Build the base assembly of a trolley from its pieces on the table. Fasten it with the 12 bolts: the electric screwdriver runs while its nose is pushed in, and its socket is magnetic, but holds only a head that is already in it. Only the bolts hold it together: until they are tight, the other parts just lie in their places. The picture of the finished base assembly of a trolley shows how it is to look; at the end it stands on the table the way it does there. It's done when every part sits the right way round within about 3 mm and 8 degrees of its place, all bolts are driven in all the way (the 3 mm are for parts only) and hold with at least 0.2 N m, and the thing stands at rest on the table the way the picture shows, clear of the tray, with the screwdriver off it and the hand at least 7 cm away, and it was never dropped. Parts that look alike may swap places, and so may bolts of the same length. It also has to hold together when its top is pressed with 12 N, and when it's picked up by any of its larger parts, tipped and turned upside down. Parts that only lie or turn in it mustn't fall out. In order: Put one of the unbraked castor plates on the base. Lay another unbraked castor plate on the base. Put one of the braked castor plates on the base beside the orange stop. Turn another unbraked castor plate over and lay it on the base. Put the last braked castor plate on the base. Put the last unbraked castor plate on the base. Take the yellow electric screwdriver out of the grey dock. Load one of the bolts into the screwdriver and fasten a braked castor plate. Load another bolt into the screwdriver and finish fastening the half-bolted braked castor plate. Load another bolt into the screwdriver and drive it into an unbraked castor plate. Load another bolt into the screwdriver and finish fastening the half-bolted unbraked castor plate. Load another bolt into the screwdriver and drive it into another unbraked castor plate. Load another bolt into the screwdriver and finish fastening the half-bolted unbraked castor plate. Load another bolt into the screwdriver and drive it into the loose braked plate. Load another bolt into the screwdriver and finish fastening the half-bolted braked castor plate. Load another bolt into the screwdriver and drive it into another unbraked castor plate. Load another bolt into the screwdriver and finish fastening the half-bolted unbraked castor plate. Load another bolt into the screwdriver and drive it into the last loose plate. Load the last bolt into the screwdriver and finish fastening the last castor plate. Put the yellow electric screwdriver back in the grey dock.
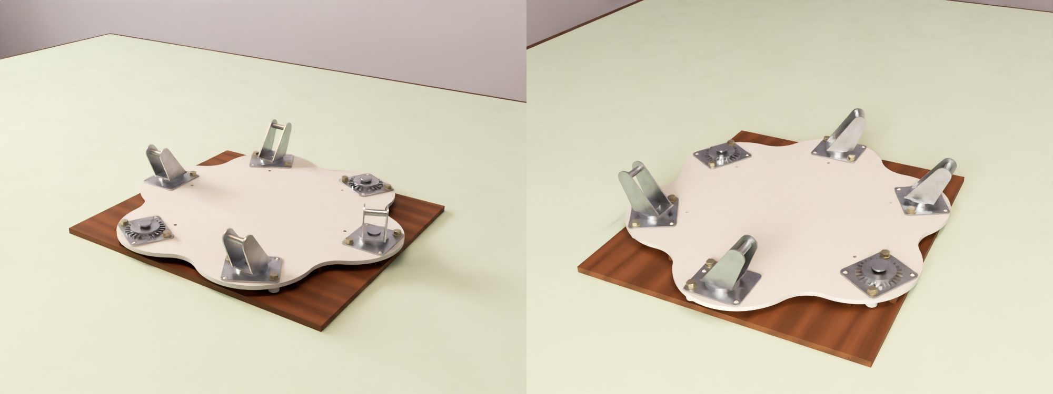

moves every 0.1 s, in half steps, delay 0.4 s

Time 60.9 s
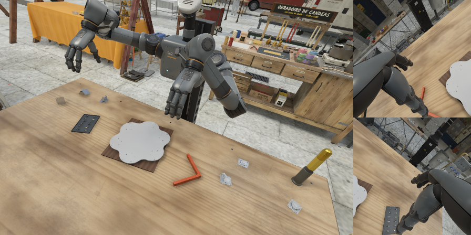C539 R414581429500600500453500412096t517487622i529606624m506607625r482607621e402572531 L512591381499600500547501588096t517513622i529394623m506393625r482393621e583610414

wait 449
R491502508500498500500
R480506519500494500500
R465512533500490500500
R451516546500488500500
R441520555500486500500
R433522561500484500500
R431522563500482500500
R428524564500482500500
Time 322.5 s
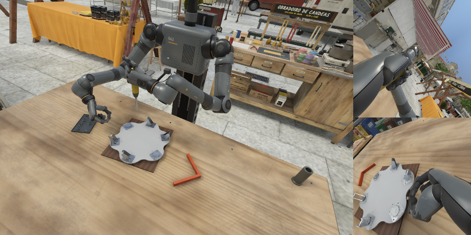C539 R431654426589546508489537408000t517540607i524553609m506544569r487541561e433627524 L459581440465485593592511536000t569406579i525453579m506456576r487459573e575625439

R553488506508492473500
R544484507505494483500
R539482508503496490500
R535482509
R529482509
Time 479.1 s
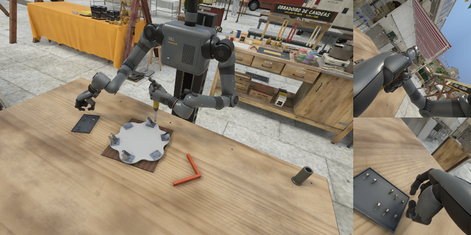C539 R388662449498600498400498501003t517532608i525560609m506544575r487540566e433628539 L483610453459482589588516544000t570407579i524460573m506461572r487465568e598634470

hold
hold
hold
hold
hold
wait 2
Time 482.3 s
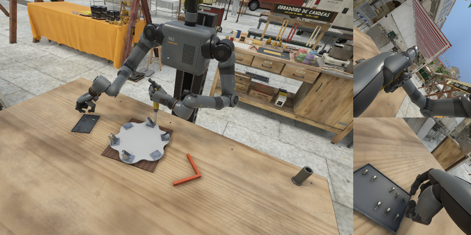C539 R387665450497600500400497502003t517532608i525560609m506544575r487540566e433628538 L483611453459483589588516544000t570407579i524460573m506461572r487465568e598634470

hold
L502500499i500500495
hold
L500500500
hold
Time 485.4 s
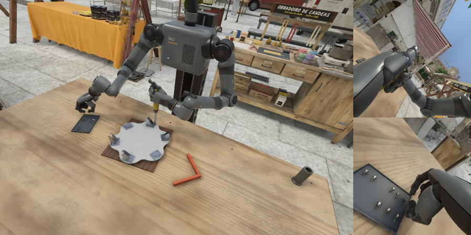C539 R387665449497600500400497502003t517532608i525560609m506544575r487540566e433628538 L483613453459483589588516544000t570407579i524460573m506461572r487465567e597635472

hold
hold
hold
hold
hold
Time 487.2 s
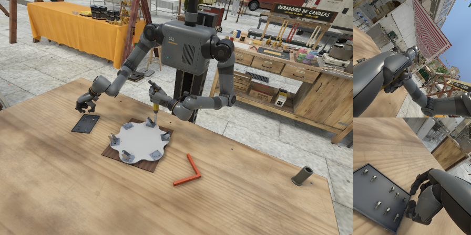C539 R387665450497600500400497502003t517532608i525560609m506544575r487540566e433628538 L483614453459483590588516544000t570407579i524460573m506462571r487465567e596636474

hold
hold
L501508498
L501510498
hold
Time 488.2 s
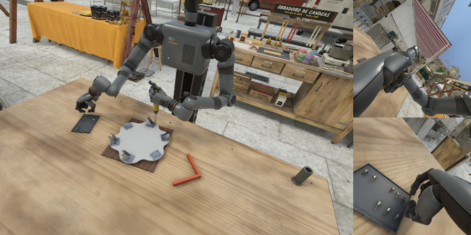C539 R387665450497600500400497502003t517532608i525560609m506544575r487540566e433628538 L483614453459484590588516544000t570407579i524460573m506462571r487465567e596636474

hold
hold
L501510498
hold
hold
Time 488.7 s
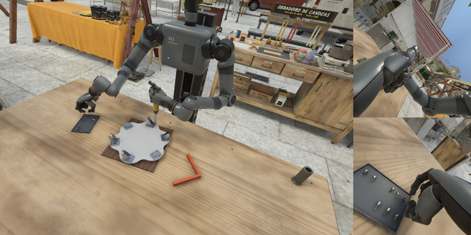C539 R387665450497600500400497502003t517532608i525560609m506544575r487540566e433628538 L483615453459484590588516544000t570407579i524460573m506462571r487465567e595636474

hold
hold
hold
L501510496
hold
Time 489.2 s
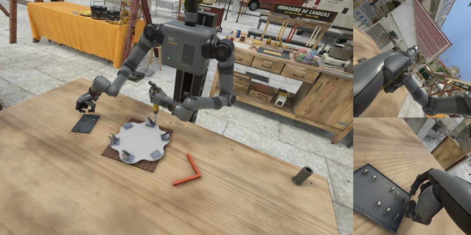C539 R387665450497600500400497502003t517532608i525560609m506544575r487540566e433628538 L483615453459484590588516544000t570407579i524460573m506462571r487465567e596636474

hold
hold
hold
hold
hold
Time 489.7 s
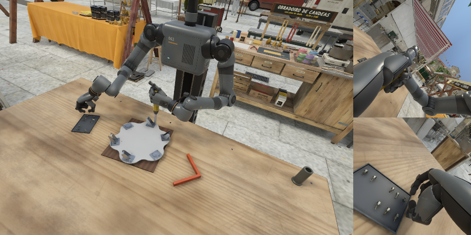C539 R387665450497600500400497502003t517532608i525560609m506544575r487540566e433628538 L483615453459484590588516544000t570407579i524460573m506462571r487465567e596636474

Li500500495
hold
hold
hold
hold
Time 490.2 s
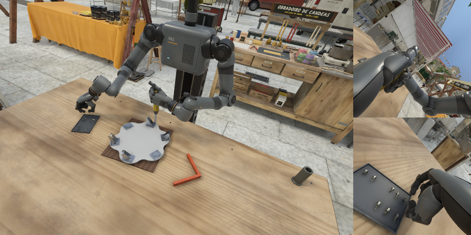C539 R387665450497600500400497502003t517532608i525560609m506544575r487540566e433628538 L483615453458484590588516544000t570407579i524460573m506461572r487465567e596636474

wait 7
L499510498
hold
hold
L501508496
hold
hold
L501510498
hold
hold
hold
hold
L499508496
hold
hold
L501510496
hold
hold
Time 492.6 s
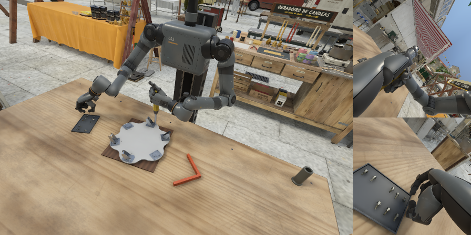C539 R387665450497600500400497502003t517532608i525560609m506544575r487540566e433628538 L483615453459484590588516544000t570407579i524460573m506461572r487465567e595636474

hold
hold
hold
hold
L501508498
hold
L499510496
hold
hold
hold
hold
L501508498
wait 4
Le490506514
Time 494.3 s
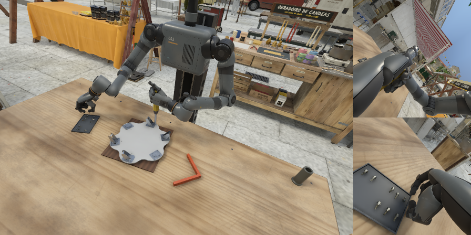C539 R387665450497600500400497502003t517532608i525560609m506544575r487540566e433628538 L483615453459484590588516544000t570407579i524460573m506461571r487465567e596636474

hold
L499510496
L501510496
hold
hold
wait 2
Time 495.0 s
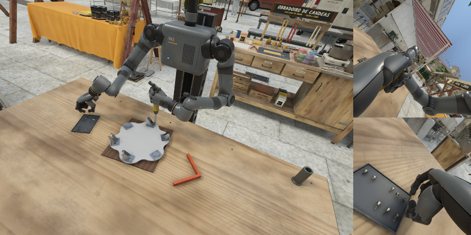C539 R388665450497600500400497502003t517532608i525560609m506544575r487540566e433628538 L483615453459484590588516544000t570407579i524460573m506461571r487465567e594637475

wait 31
R501500498500502500500
R501500490500510500500
R500502479500520500500
R499502468500530500500
R498502464500538500500
R498502464502538501500
R499500468501534502500
R499500477499526502500
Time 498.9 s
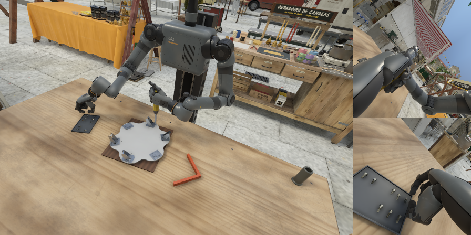C539 R388665448497600500401497510003t517532608i525560609m506544575r487540566e434629533 L483615453459484590588516544000t570407579i524460573m506461571r487465567e594637475

R498500485500516500500
R500500492500508500500
hold
hold
hold
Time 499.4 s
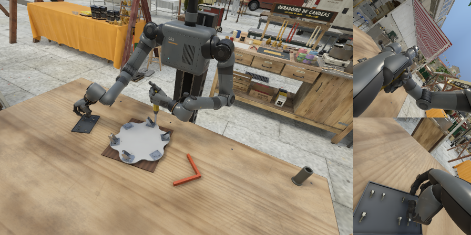C539 R387665439497600501409497541003t517532608i525560609m506544575r487540566e437627515 L483615453459484590588516544000t570407579i524460573m506461572r487465567e594637475

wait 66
R497500491500498500500
R494500477500494500500
R495502463501490498500
R495502455501486498500e490480472
R494500456500488500500
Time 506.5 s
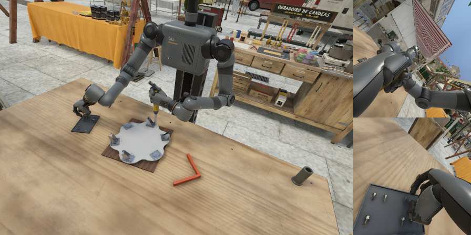C539 R387665439497600501410497544003t517532608i525560609m506544575r487540566e438627513 L483615453459484590588516544000t570407579i524460573m506461571r487465567e594637475

R495500467499492502500
R498502480500494500500
hold
R499500498
hold
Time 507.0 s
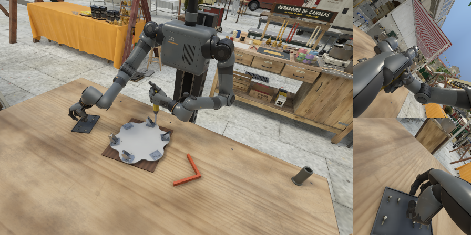C539 R386665429497600502407497536003t517532608i525560609m506544575r487540566e436623507 L483615453459484590588516544000t570407579i524460573m506461572r487465567e594636475

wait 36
R499506496
R500514494
R500518492498502501500
R500516494
R499512496
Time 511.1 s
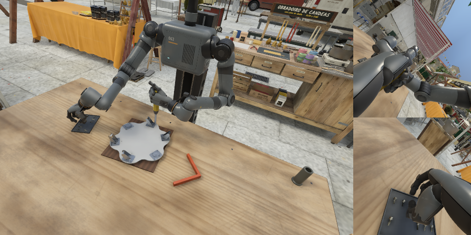C539 R386665427497600501406497533003t517532608i525560609m506544575r487540566e436622505 L483615453459484590588516544000t570407579i524460573m506461571r487465567e594636475

R499510496
R501510498
R500510500
R500508500
hold
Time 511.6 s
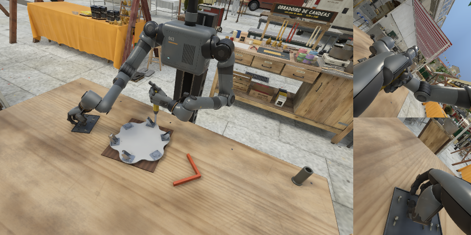C539 R386669425497600500406497534003t517532608i525560609m506544575r487540566e437622504 L483615453459484590588516544000t570407579i524460573m506461571r487465567e594636475

hold
hold
hold
Rt500501500i500499500
Rt501502500
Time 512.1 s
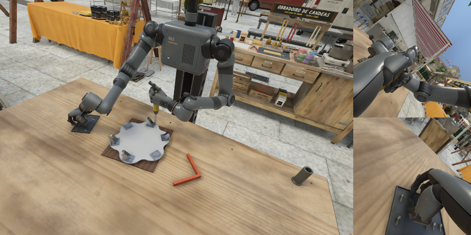C539 R386671425497600500406497534002t517533608i525559609m506544575r487540566e437622504 L483615453459484590588516544000t570407579i524460573m506461571r487465567e594636475

Rt501504499i500497499m500500498r500500498
Rm500500497r500500497
Rm500500497r500500497
Rt500502499i500498499m500500497r500500497
Rm500500497r500500497
Rt500502500m500500497
Ri500499500m500500497r500501498
Rm500500497
Rr500501499
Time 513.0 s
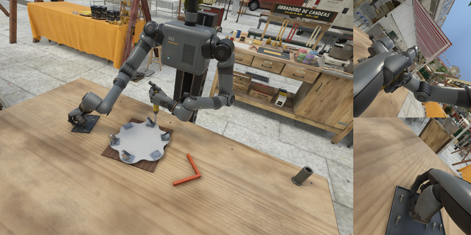C539 R386671425497600500406497534000t518537606i525556607m506544571r487540562e437622504 L483615453459484590588516544000t570407579i524460573m506461571r487465567e594636475

Rt500501499i500499500r500501499
hold
Rt500501500i500499500
Rt500501500i500499500
Ri500499500
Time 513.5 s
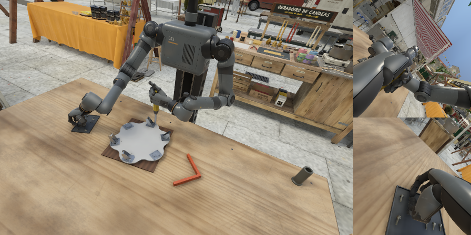C539 R386671425497600500406497534000t518538607i525555607m506544566r487541560e437622504 L483615453459484590588516544000t570407579i524460573m506461571r487465567e594636475

Rt500501500i500499500
Ri500499500
Rt500501500
Rt500501500i500499500
hold
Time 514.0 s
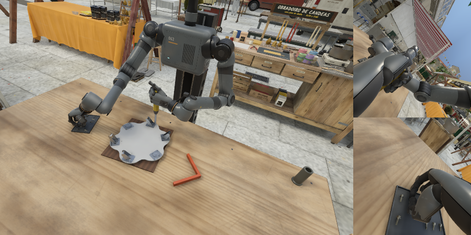C539 R386671425497600500406497534000t518539606i525554607m506544566r487542559e437622504 L483615453459484590588516544000t570407579i524460573m506461571r487465567e594636475

Rt500501500i500499500
hold
Rt500502500i500499500
hold
hold
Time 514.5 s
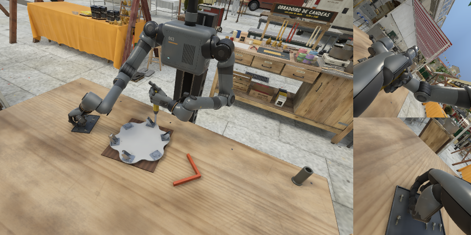C539 R386670425497600500406497534000t518540606i525553608m506544566r487542559e437622504 L483615453459484590588516544000t570407579i524460573m506461571r487465567e594636475

Rt500499500i500501500m500500502r500499501
Rt500495501i501504501m500500505r500499505
Rt500492501i501507501m500499507r500498507
Rm500500506r500500506
Ri500504501r500500503
hold
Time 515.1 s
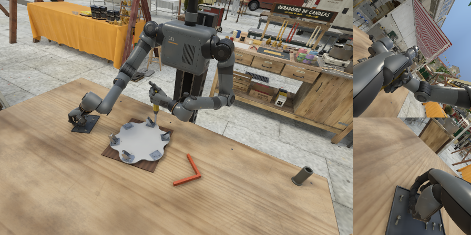C539 R386670425497600500406497534000t518540607i525553608m506544567r487542559e437622504 L483615453459484590588516544000t570407579i524460573m506461571r487465567e594636475

hold
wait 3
R500492500
R500482500
R499478502
R499478502
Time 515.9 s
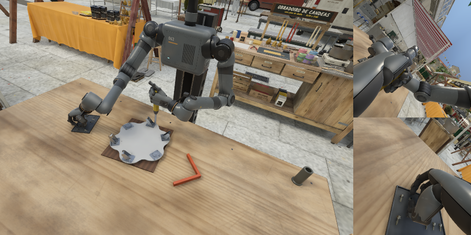C539 R386671425497600500406497534003t518533608i525560609m506544574r487540567e437622504 L483615453459484590588516544000t570407579i524460573m506461571r487465567e594636475

R499476504
R498478506502502499500
R499488502
hold
hold
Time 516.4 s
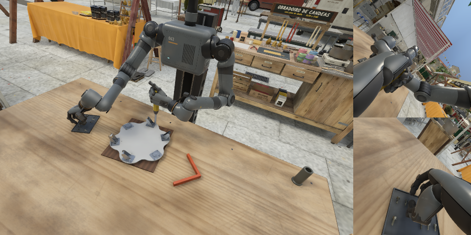C539 R386666426497600500406497534003t518533608i525560609m506544574r487540567e437622504 L483615453459484590588516544000t570407579i524460573m506461571r487465567e594636475

hold
hold
R498500499
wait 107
R501502498
R500506487
R498510472500498500500
R499512470
R499510477
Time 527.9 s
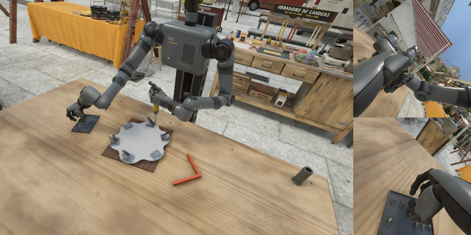C539 R386663427497600501406497535003t518533608i525560609m506544574r487540567e436622504 L483615453459484590588516544000t570407579i524460573m506461571r487465567e594636475

R500506487
hold
hold
R499500498
hold
